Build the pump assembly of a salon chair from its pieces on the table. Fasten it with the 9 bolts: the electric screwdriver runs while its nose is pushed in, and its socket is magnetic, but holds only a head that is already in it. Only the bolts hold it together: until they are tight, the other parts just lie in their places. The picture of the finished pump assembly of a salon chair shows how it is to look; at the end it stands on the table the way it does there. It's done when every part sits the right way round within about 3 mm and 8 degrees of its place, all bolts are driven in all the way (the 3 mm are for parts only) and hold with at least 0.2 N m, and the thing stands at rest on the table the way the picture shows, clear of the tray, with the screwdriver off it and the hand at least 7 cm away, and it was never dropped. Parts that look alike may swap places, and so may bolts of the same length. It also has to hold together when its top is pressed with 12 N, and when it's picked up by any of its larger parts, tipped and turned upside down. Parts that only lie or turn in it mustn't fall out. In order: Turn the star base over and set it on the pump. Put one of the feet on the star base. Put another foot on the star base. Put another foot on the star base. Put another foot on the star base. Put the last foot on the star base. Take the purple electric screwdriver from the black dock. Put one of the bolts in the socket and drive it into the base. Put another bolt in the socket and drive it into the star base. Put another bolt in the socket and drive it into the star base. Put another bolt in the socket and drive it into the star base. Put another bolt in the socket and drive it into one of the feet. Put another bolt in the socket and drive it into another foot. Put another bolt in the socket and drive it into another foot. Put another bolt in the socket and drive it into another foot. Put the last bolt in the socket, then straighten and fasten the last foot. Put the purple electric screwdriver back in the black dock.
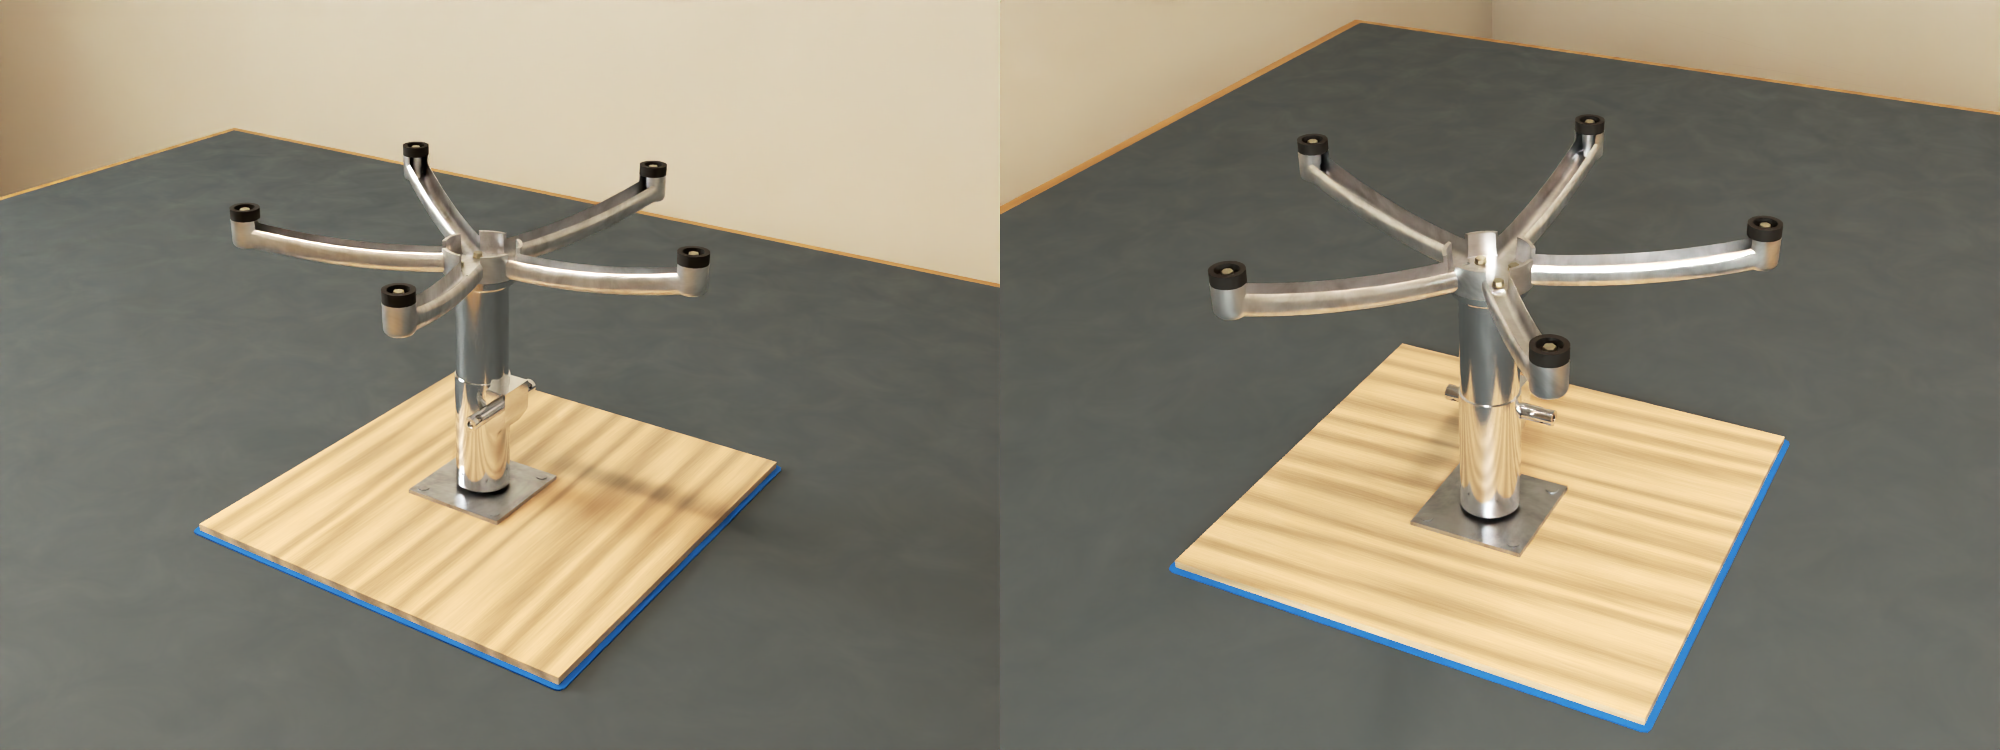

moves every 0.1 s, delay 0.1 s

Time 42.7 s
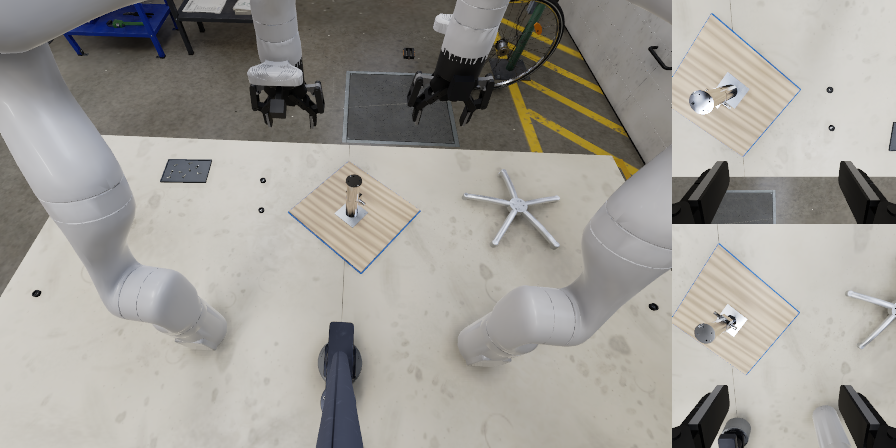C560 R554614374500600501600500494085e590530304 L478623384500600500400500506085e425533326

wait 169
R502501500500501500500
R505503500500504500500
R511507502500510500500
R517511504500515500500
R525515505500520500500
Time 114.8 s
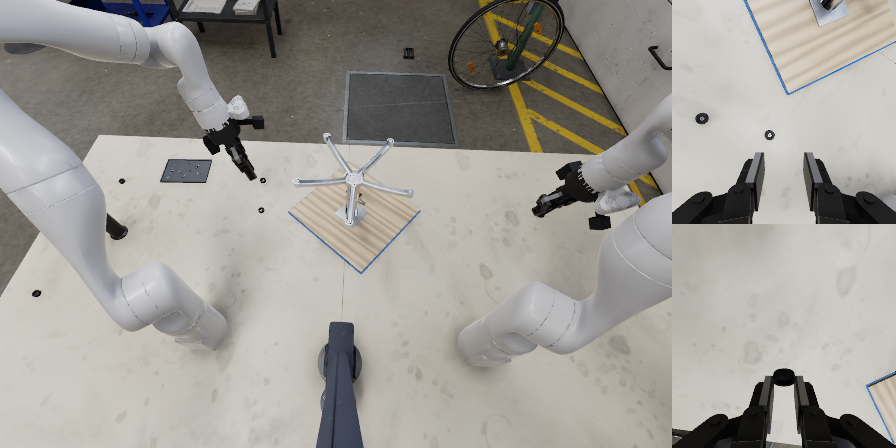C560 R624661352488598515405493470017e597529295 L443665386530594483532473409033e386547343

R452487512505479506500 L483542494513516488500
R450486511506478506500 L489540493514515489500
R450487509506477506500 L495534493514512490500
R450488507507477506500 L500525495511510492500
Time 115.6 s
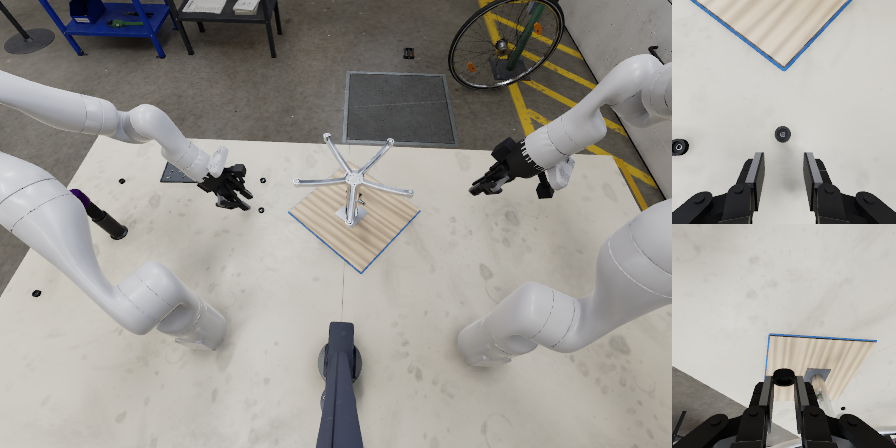C560 R582650361463592516446493416017e592528289 L436691382550586496494499400033e355568344

R450493498507486504500 L500500500500500500500
R454495497505491503500
R459498495502495502500
R468500495501498501500
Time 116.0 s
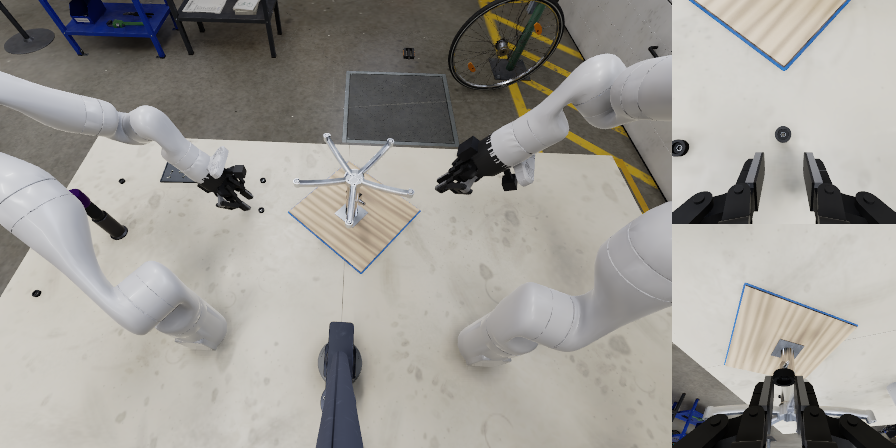C560 R561647360455588516466499406017e589527286 L436691382550586496494499400033e355568344

R478501497
R488501499
hold
R499500500
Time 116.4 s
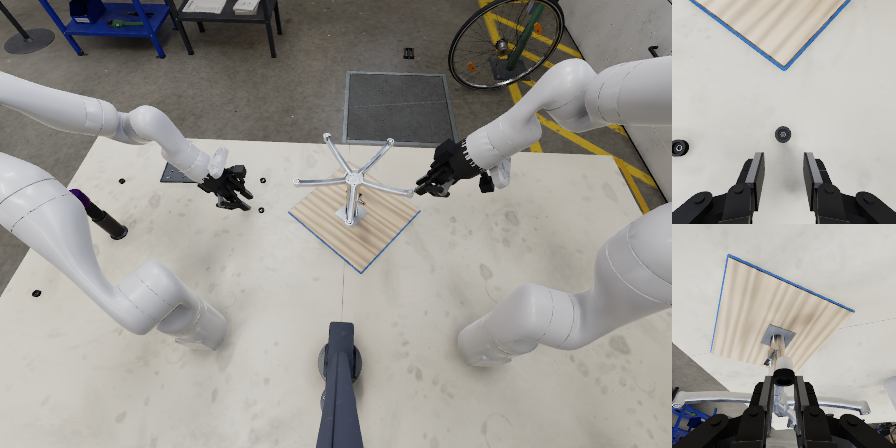C560 R550647359454587516468500405017e588527285 L436691382550586496494499400033e355568344

hold
hold
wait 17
R498501500
R495501501
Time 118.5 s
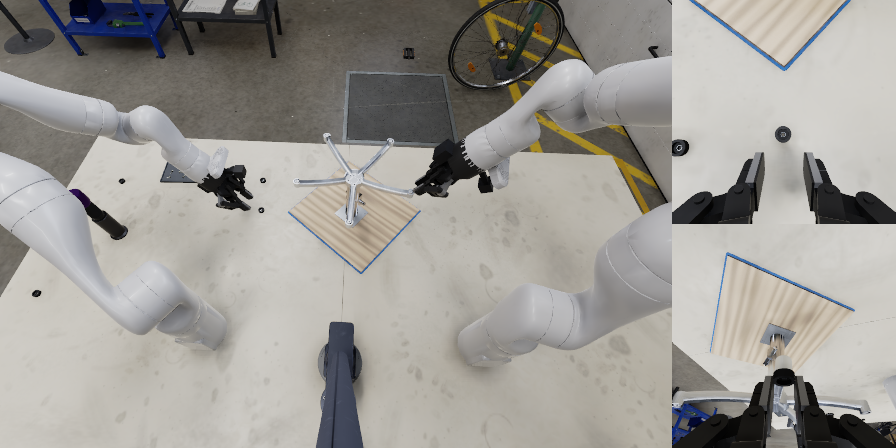C560 R550647359454587516468500405017e588527285 L436691382550586496494499400033e355568344

R493502502
R492502503
R492504503
R493504502
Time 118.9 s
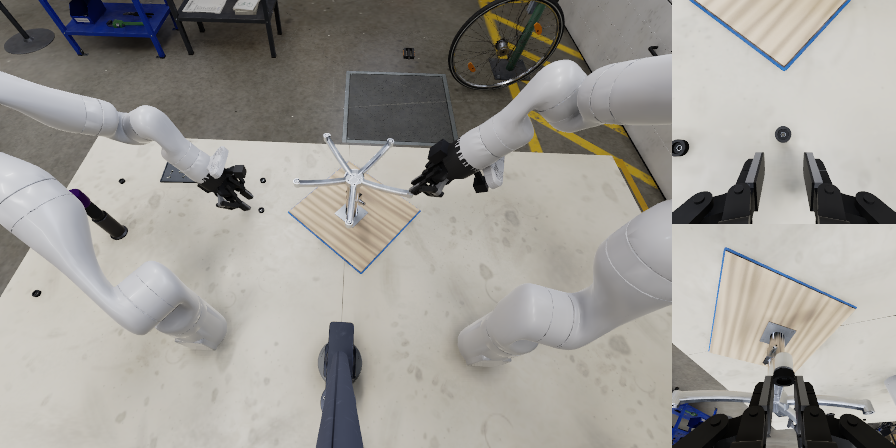C560 R548648360454587515468500405017e589527287 L436691382550586496494499400033e355568344

R496504501
R498503500
R500502500
R500501500
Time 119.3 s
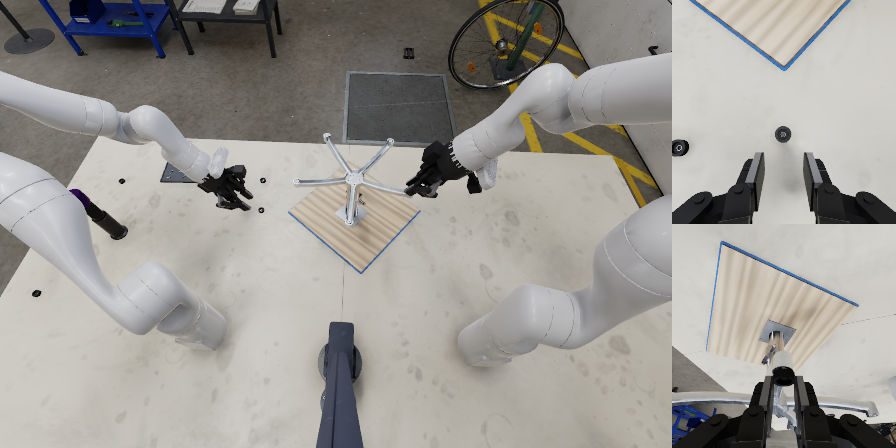C560 R546650361454587516468500405017e589528289 L436691382550586496494499400033e355568344

hold
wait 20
R500500500500500500515
R500500500500500500513
hold
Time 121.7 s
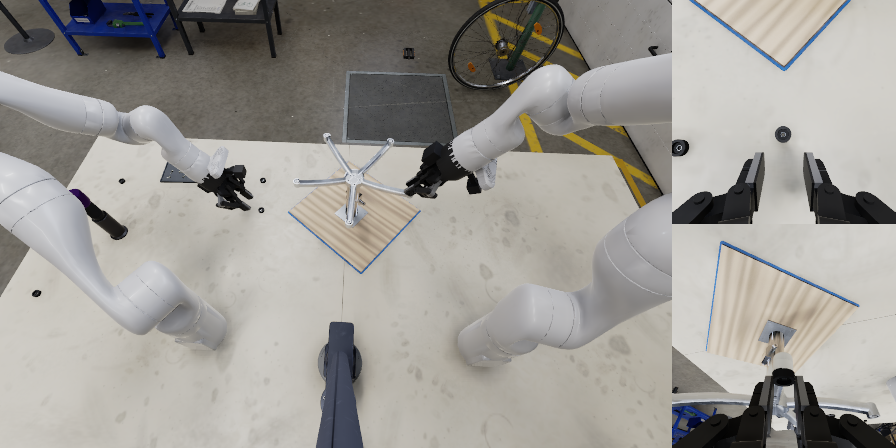C560 R546650361454587516468500405017e589528289 L436691382550586496494499400033e355568344

hold
hold
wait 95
L501500500
L504502500
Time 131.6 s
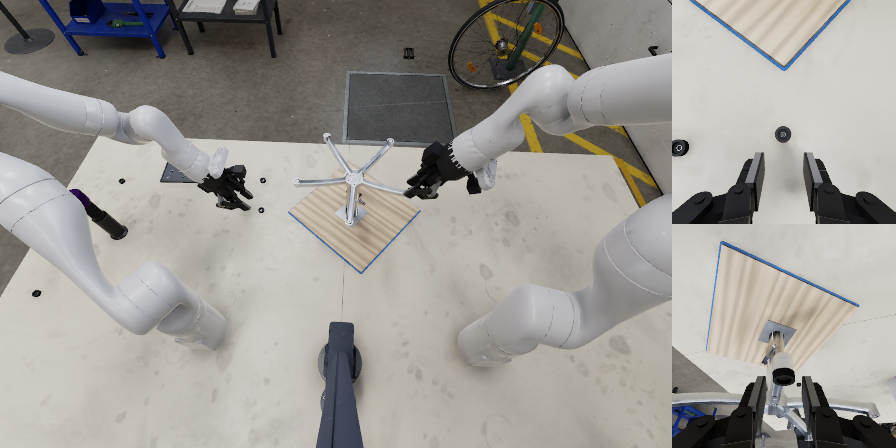C560 R546650361454587516468500405030e589528289 L436691382550586496494499400033e355568344

L507504499
L512507499
L514509499
L515511498
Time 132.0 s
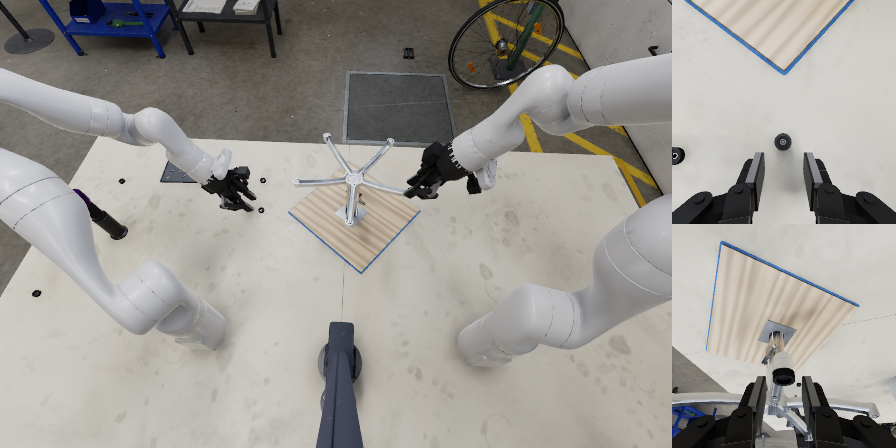C560 R546650361454587516468500405030e589528289 L439693382550586497494499400033e357569347

L512511500
L508510500
L504507500
L502505500
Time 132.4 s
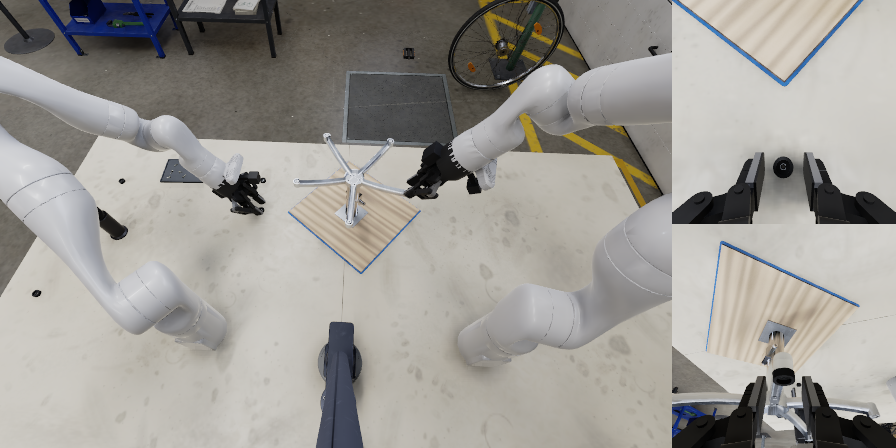C560 R546650361454587516468500405030e589528289 L444698381550586496494499400033e361571353

L501503500
hold
hold
L500500500500500500467
